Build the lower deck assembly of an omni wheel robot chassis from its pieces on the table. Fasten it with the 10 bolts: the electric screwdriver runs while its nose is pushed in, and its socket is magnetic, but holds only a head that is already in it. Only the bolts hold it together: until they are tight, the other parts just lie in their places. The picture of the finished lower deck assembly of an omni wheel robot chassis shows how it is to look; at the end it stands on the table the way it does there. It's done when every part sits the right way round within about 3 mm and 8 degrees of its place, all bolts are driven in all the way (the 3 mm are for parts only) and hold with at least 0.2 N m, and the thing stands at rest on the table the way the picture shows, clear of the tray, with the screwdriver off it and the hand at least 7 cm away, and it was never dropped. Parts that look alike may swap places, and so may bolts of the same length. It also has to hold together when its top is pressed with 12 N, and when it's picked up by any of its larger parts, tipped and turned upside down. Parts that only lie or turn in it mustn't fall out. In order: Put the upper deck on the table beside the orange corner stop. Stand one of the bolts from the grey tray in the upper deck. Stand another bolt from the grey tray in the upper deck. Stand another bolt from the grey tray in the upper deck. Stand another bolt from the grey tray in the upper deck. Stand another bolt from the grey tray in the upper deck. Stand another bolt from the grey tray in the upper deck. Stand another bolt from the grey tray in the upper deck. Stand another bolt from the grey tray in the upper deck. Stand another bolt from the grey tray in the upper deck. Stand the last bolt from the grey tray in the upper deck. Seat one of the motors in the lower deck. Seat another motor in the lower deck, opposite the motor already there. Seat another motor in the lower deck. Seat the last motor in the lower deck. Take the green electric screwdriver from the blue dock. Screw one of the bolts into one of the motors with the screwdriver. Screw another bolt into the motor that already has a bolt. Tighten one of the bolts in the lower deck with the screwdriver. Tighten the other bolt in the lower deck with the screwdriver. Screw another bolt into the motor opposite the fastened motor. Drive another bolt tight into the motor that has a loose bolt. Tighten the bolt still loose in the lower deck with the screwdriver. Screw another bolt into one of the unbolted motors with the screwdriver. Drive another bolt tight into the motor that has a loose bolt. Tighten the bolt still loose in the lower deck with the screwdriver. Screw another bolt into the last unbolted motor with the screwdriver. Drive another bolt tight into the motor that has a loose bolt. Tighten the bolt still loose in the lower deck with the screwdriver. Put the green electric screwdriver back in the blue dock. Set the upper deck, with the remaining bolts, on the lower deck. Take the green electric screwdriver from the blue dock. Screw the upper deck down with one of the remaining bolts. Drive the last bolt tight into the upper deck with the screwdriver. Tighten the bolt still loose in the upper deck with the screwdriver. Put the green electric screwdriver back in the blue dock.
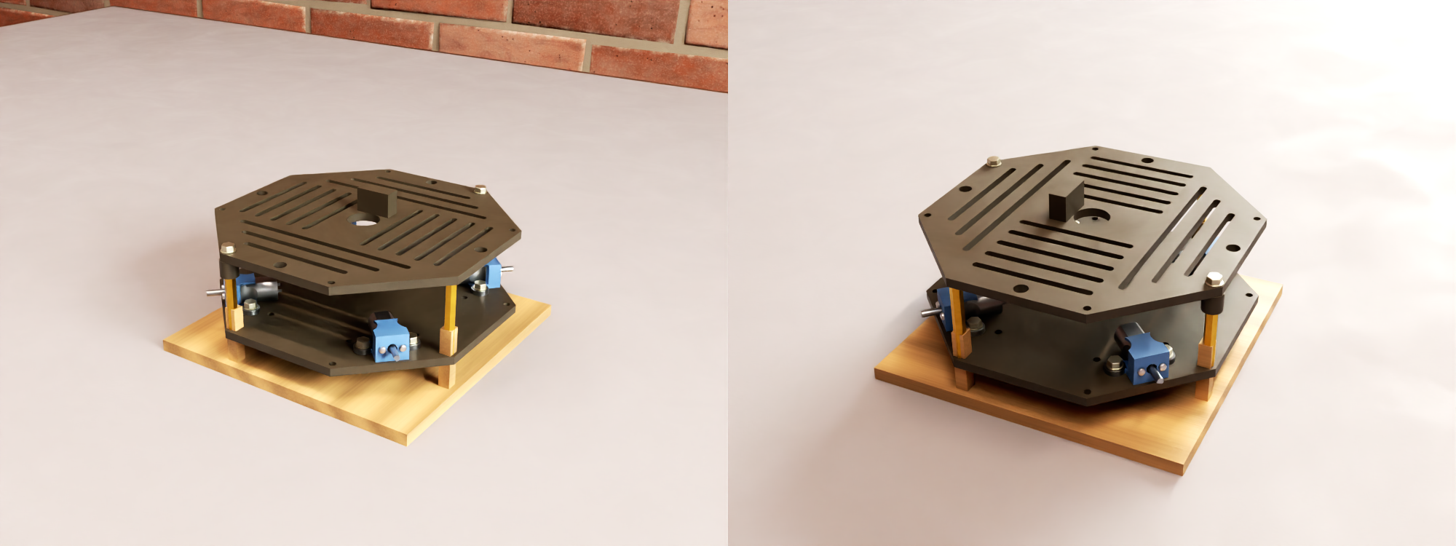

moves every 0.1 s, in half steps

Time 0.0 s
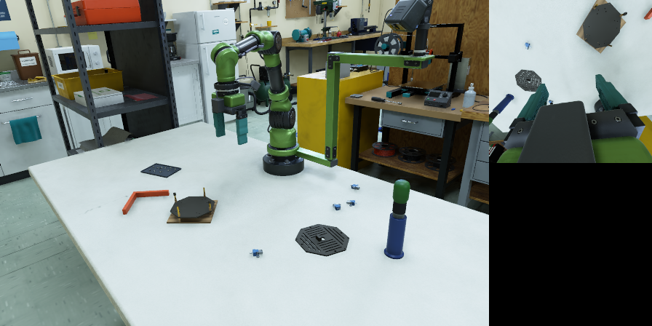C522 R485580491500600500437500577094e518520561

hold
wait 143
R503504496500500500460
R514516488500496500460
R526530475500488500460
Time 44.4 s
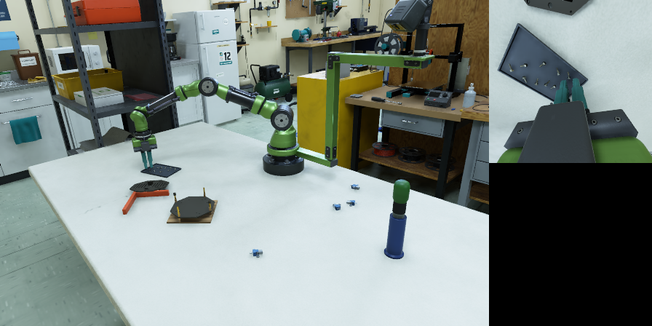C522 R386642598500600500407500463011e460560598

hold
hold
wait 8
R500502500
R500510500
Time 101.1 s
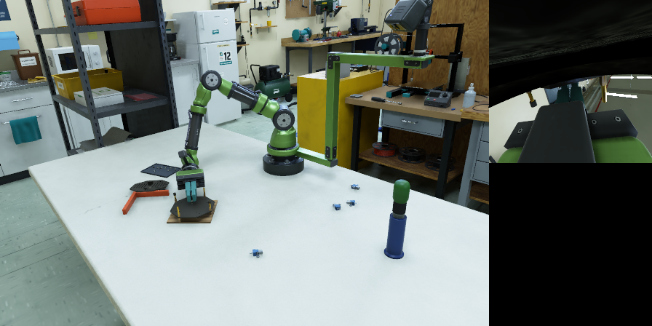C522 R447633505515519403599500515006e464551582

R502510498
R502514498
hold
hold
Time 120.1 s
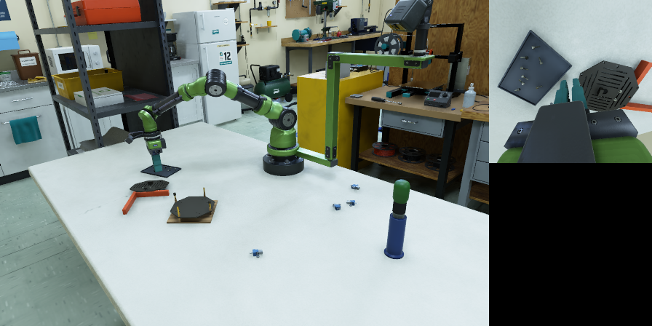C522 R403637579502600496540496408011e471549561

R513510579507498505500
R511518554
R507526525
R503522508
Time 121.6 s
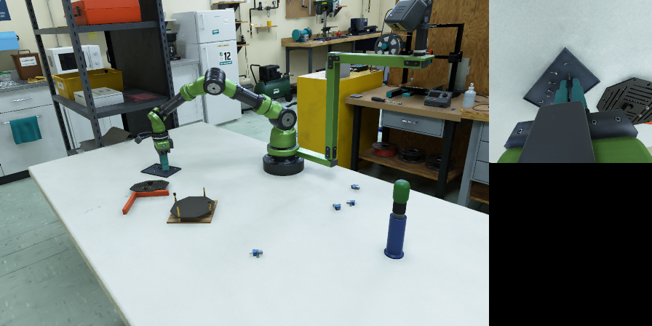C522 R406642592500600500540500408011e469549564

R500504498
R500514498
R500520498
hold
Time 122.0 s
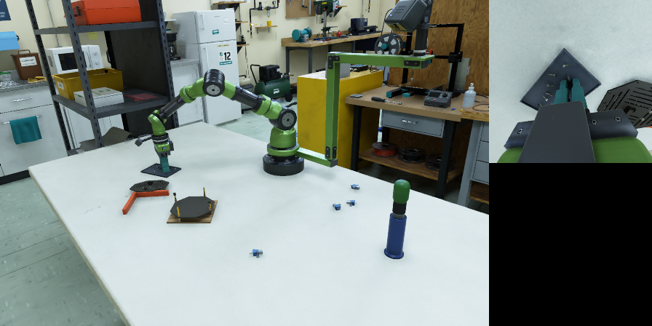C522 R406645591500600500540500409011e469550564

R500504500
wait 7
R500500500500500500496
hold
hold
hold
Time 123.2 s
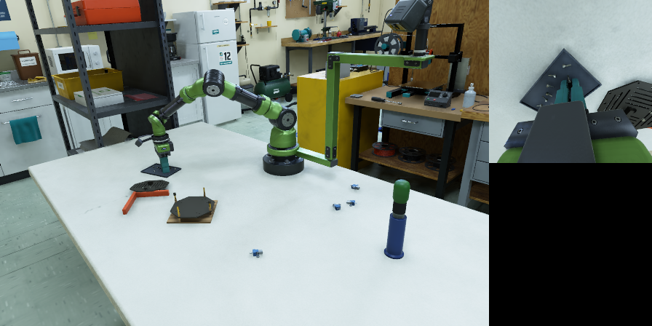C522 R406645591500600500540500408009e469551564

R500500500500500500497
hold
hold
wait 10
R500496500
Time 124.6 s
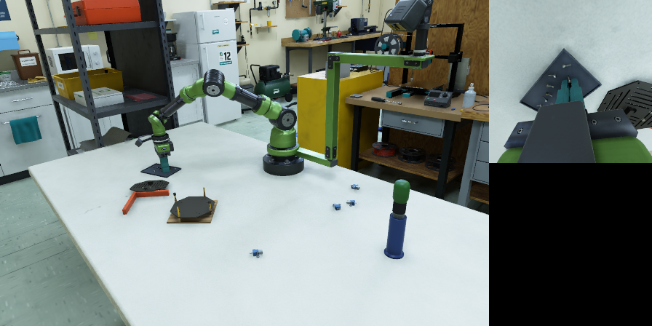C522 R406645591500600500540500408006e469551564

R500478498498498500500
R499454496494494499500
R500430488482484497500
R504418474470472498500
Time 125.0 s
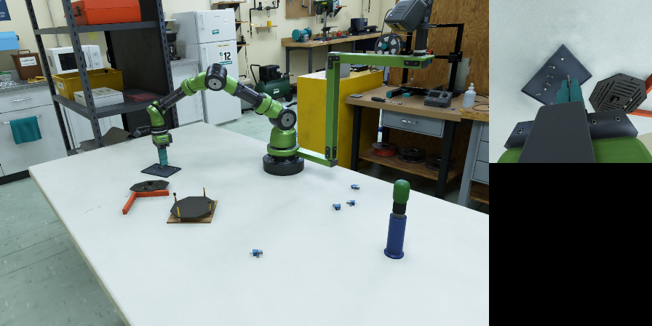C522 R406634589501600490548491413006e471546567

R508426447462464499500
R513446419460462500500
R520470404457462504500
R524486398457464506500
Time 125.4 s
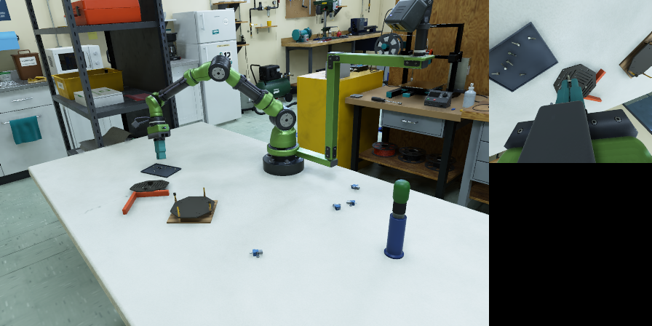C522 R409624572505592462570469436006e474540574

R529496395456466510500
R533500396456466512500
R536500400456468514500
R542498403455470516500
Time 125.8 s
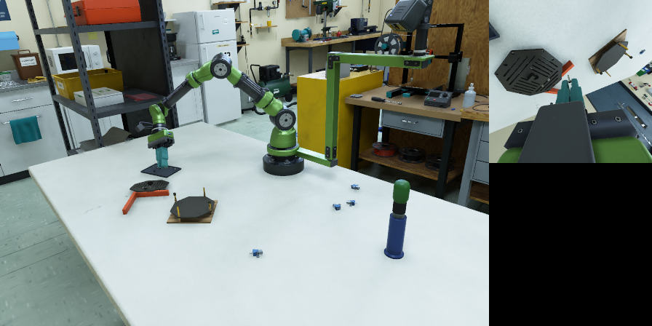C522 R416623549509576436586462467006e475538577

R544500405457472518500
R545502407457474520500
R551502410456476522500
R556502415456480524500
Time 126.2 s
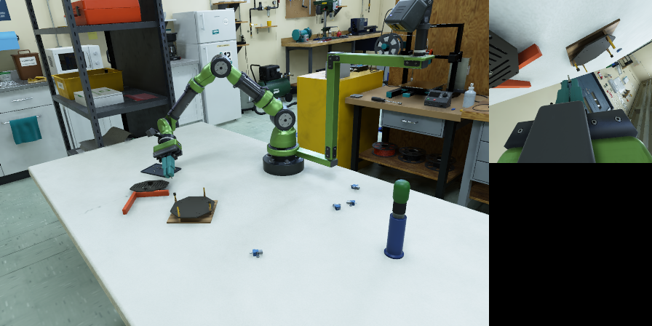C522 R426623529513554417596471495006e475538578

R560502420456482526500
R563502424456484526500
R567504427456486526500
R566510431460488525500
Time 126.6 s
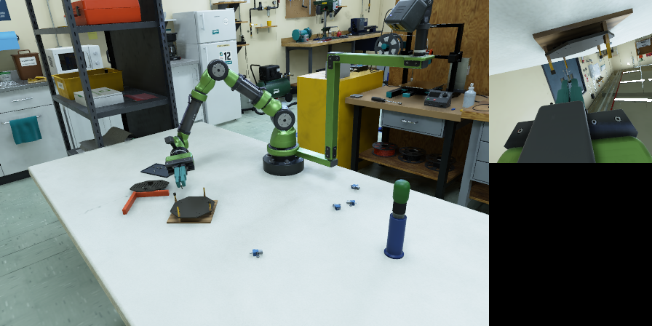C522 R440624513514528405599492512006e472541580

R554522443471492518500
R542532459484496510500
R525538477
R512536490
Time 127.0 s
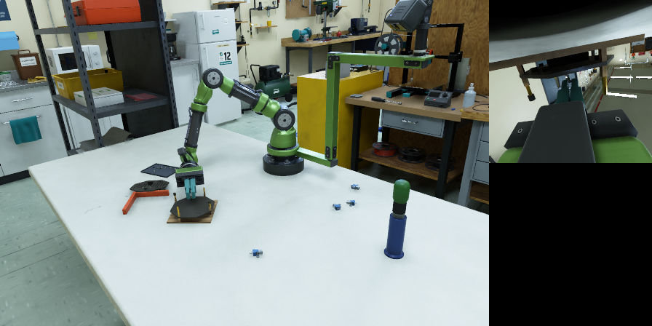C522 R447631505515519403599500515006e466549579

R503522496
hold
hold
hold
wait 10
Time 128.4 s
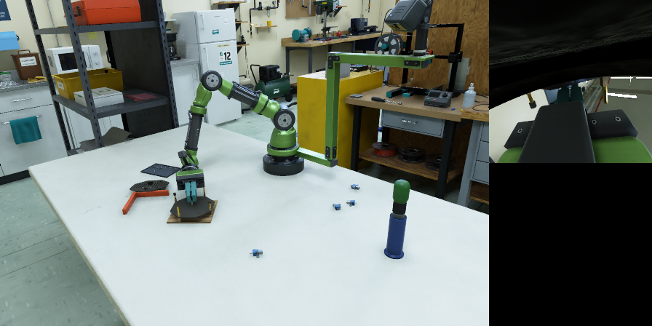C522 R447633505515519403599500515006e465551578

R502504500
R502510500
R502512500
hold
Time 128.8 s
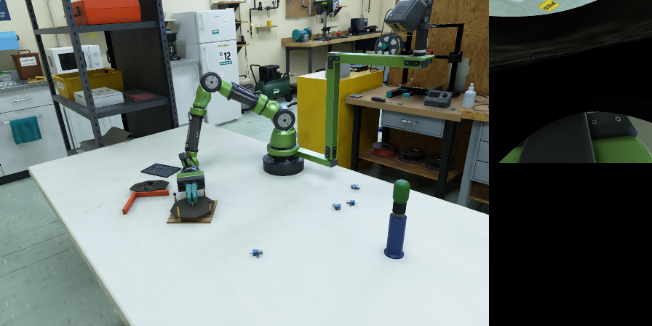C522 R448635505515519403599500515006e464552578

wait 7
R500502500500500500514
hold
hold
hold
hold
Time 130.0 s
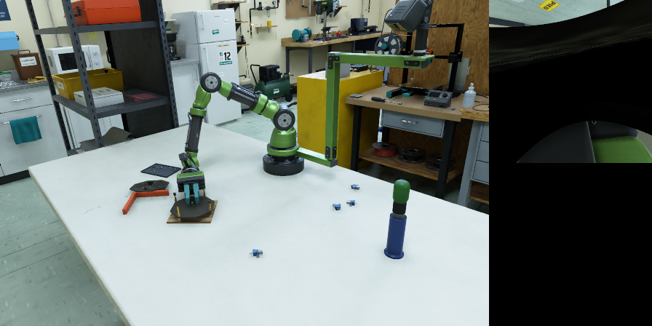C522 R448635505515519403599500515020e464552578

hold
hold
hold
hold
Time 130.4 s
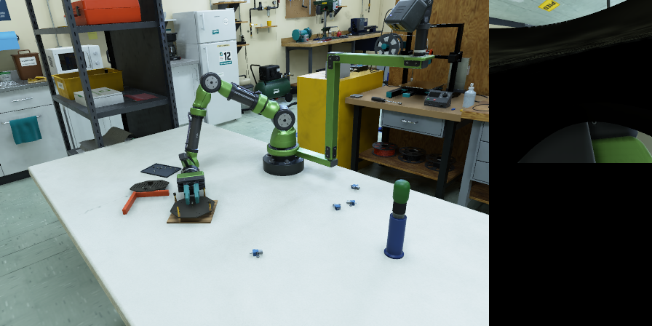C522 R448635505515519403599500515020e464552578

hold
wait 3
R500500500504500501500
R500500502523500505500
R499500504543500508500
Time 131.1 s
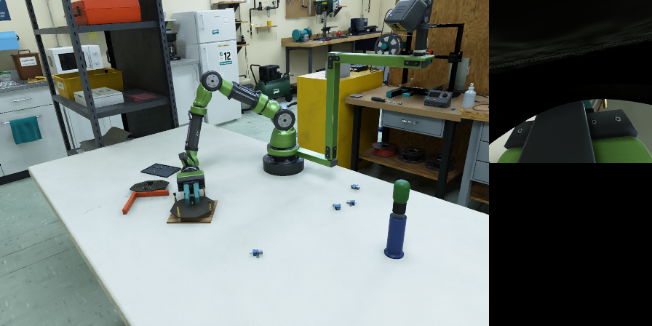C522 R448635505515526405599500516020e466549576

R499498506553500509500
R499500506555500510500
R499500506557500510500
R499500506557500510500
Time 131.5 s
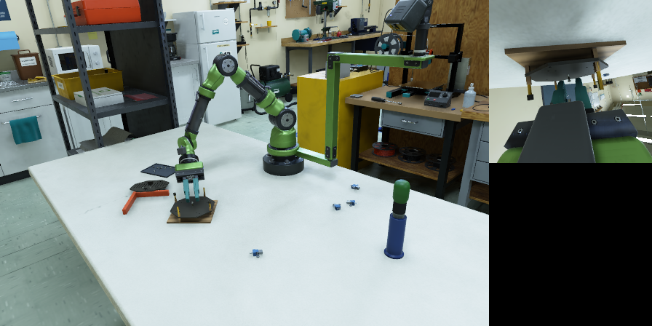C522 R448635506512563423599500516020e482535567

R499498506557500510500
R499500506557502510500
R499500504555502510500
R499498504555502508500
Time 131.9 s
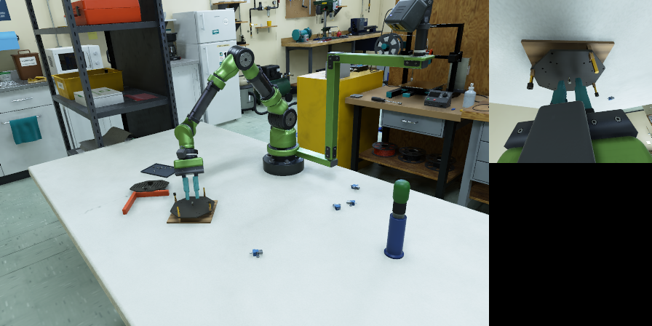C522 R448635507507589456599500516020e495530556

R499498504557500508500
R497500506557500510500
R499500508553502509500
R499500508547502509500
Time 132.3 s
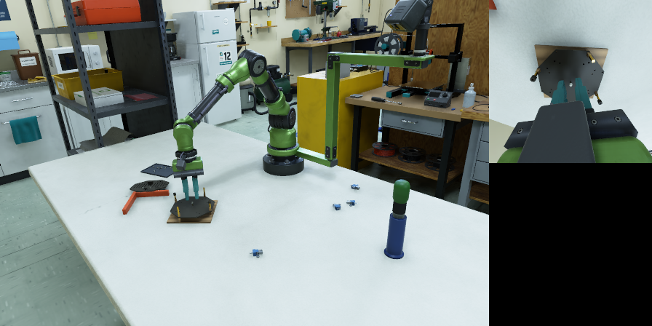C522 R447634508501600495599500515020e504534542

R499500506529500506500
hold
R500500502502500500500
R500502500
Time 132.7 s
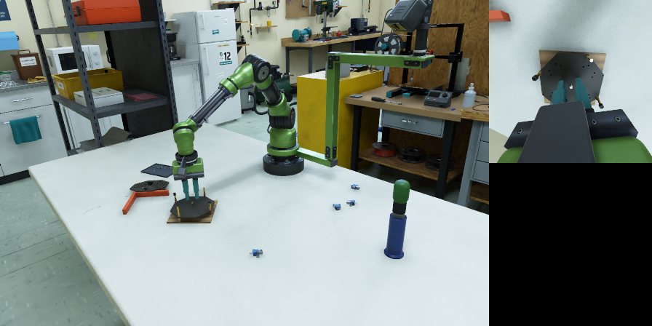C522 R447634509498600508599500515020e506537538

hold
hold
hold
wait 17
R500506500
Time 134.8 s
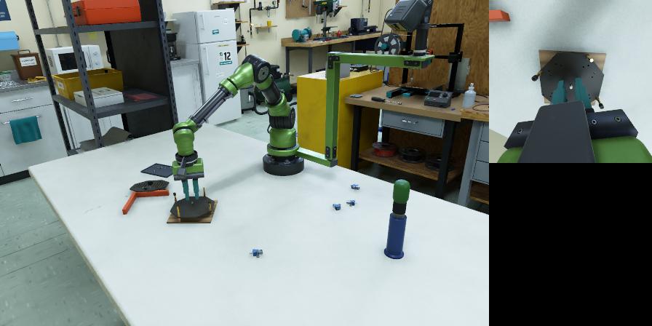C522 R447635509498600508599500515020e506537538

R498514500
R498516500
hold
R500502500
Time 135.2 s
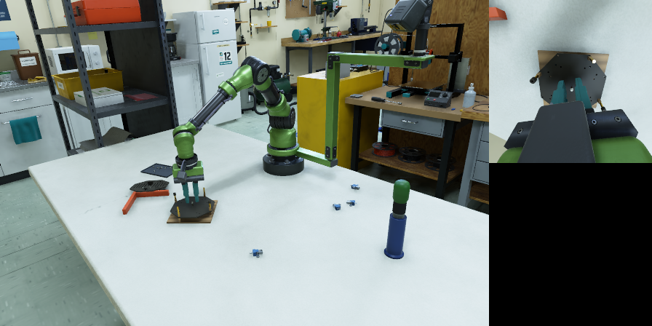C522 R447637509498600508599500515020e505538537

hold
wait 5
R500500500500500498494
hold
R500500500500500500500
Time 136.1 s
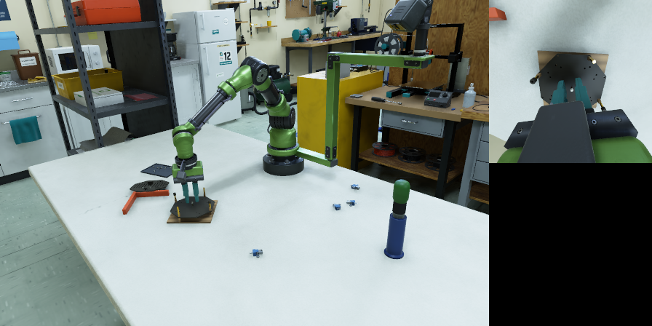C522 R447637509499600508599499515020e505538537

hold
R500500498500500500495
hold
R500500500500500500497
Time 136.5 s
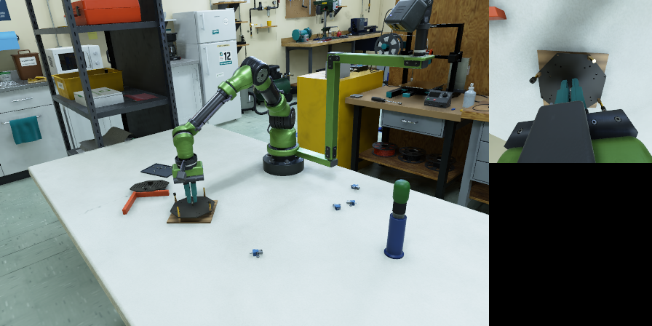C522 R447637509499600508599500515006e505539537

hold
hold
hold
R500500500500500500497
R500500500500500500504
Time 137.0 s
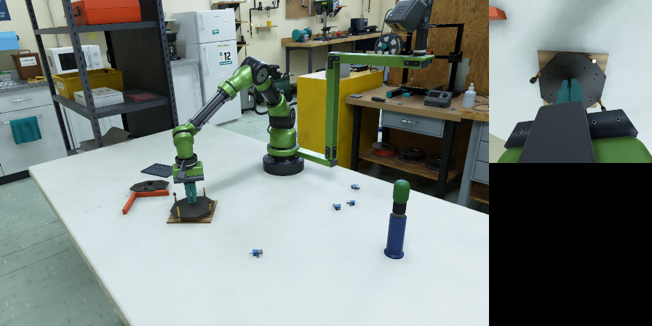C522 R447637509499600508599500515005e505538537

hold
hold
hold
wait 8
R500488502500504500500
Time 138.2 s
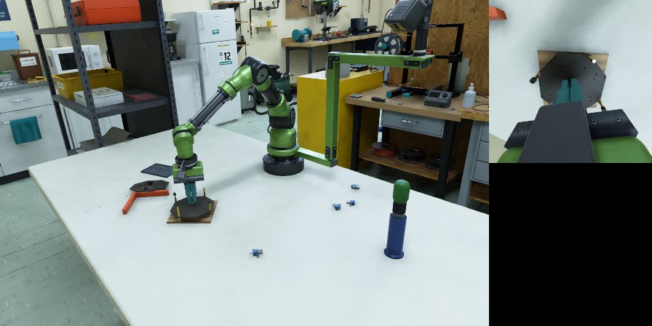C522 R447637509499600508599500515006e505538537

R497466504498508500500
R484450510496520501500
R462446525494538499500
R442458540494550499500
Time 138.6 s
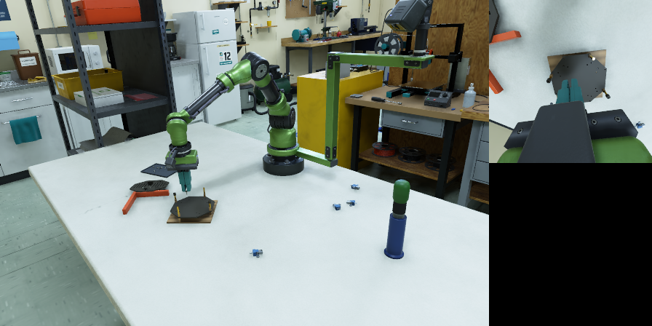C522 R443628511500600506600500499006e505535540

R428478551492554499500
R424494554492554497500
R419500557492554497500
R419502559494552497500
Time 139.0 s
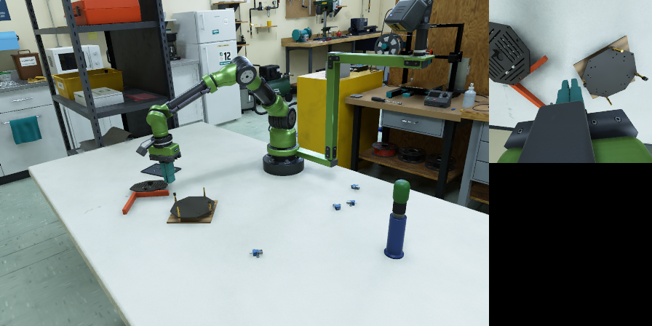C522 R425625525504600499589496455006e495539543

R419500557494552497500
R419500557495554495500
R419502559495554493500
R419504559495554493500
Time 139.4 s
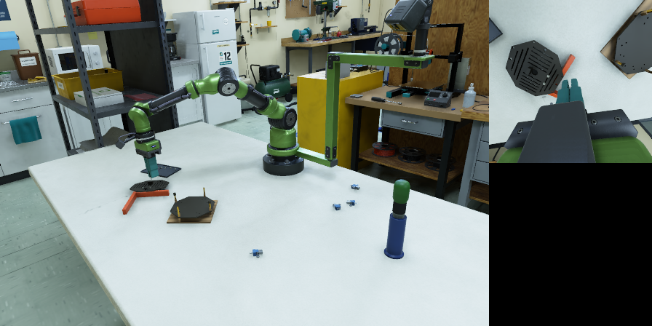C522 R408625538507600493564490424006e481547547

R421508558495552493500
R434522549495546495500
R452538538497536495500
R469544522498524498500
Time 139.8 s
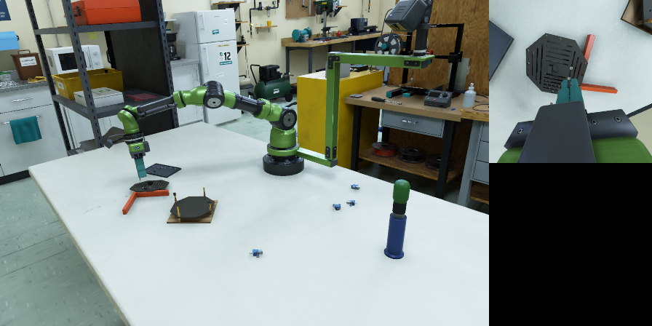C522 R396630547508599488539486409006e468559554

R484542510
R495532503500502500500
hold
hold
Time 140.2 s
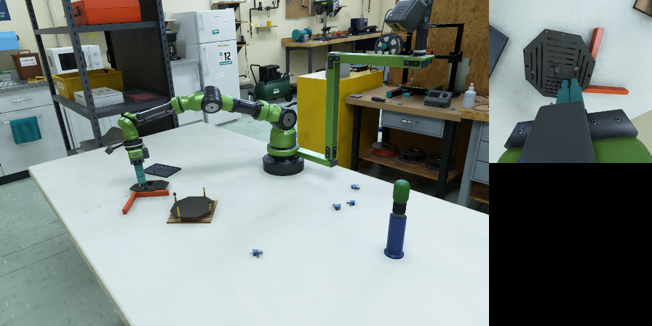C522 R394636548508599487535485407006e465563555

hold
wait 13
R500502498
R501508496
R501514494
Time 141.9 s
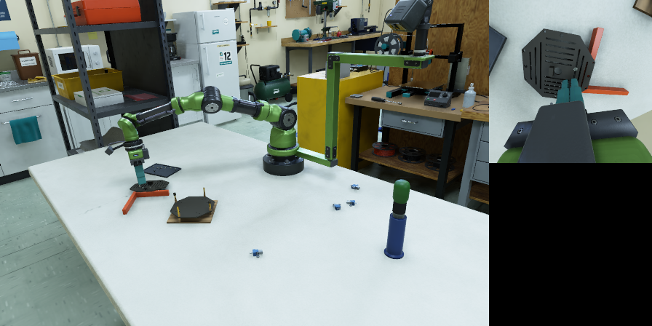C522 R394637548508599487535485407006e465563555

R501512496
hold
hold
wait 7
R500502498
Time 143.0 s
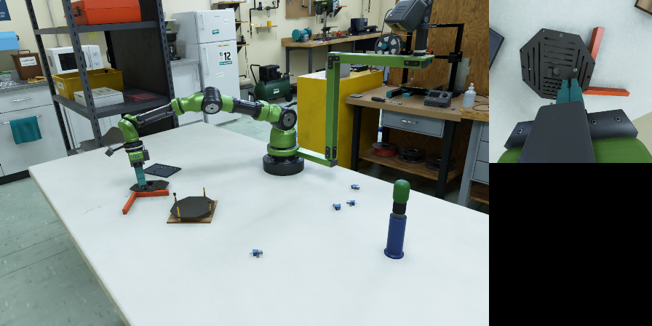C522 R394638548508599488535485407006e465564555

R501502496
hold
R501502496
hold
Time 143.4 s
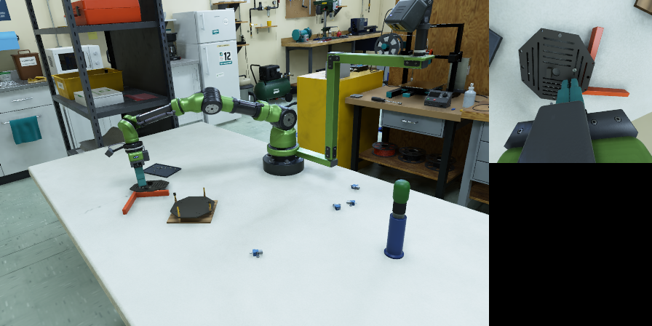C522 R394638547508599488535485407006e465564555

hold
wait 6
R500504502
R500508502
R500508502
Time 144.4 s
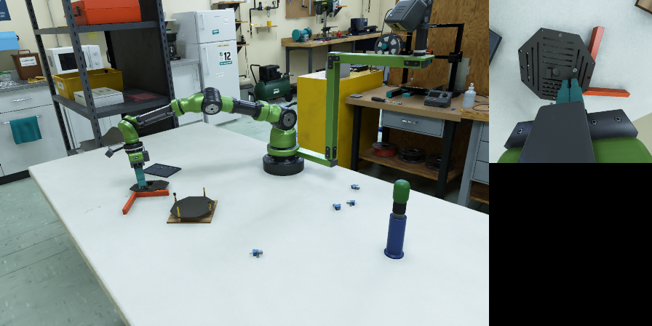C522 R394639547508599488535485407006e465565555

hold
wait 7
R500500500500500500514
R500500500500500500509
hold
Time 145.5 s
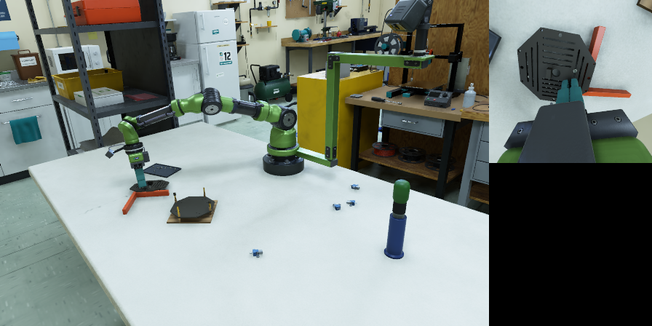C522 R394639547508599487535485407006e465565555

hold
hold
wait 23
R500498502500498500500
R501486510501486504500
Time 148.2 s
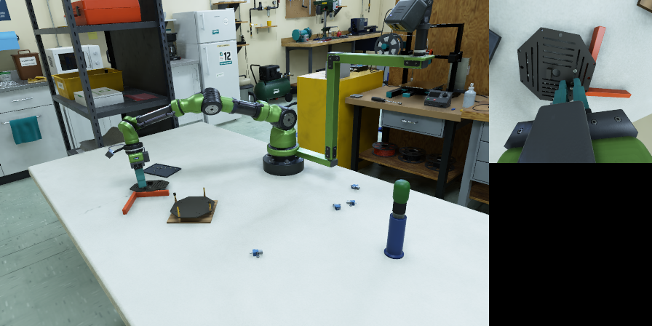C522 R394639547508599488535485408015e465565555

R499476520505474509496
R499480536506458513500
R499492550508446515500
R498500554510442516506
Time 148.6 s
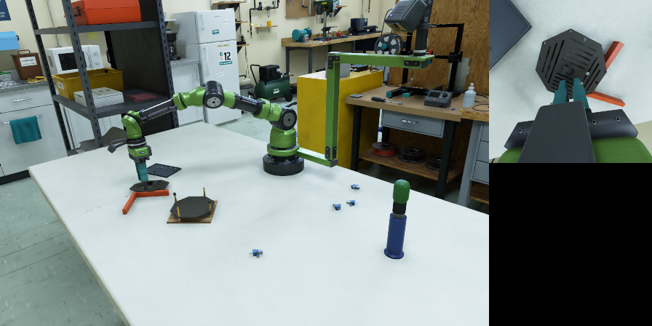C522 R394636553503600492557492418015e468558555

R500502555512442514500
R500502557514442512500
R500500557514442512500
R498500554517440510500
